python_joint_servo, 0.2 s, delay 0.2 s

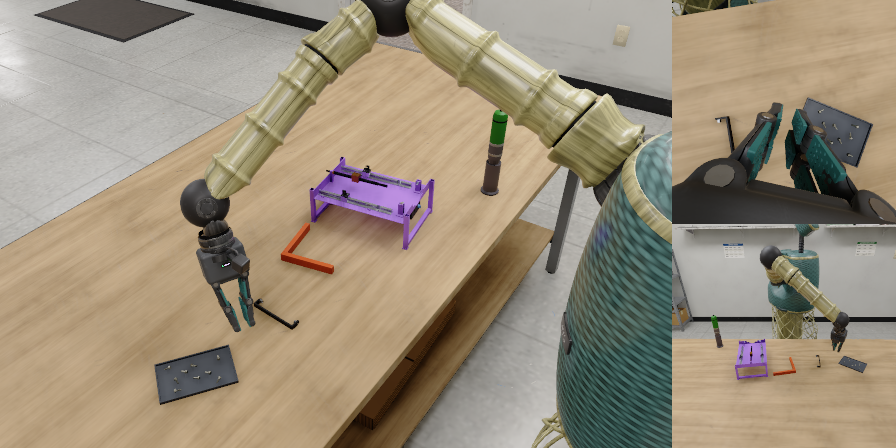R joints 119 28 35 94 -34 -54 -96, 744 -138 101, -24 27 -93, 83 56 -5, 16. Torso joints 605. Base. Camera 414 646 946, 14 -78 -61, -99 -15 -3
arm.servo_j([2.083, 0.486, 0.616, 1.648, -0.601, -0.949, -1.676])
arm.gripper.move(0.016)
torso.move(0.605)
base.move(0.000, 0.000, 0.000)

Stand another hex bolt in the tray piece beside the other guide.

arm.servo_j([2.020, 0.397, 0.609, 1.587, -0.602, -0.831, -1.587])
arm.gripper.move(0.011)
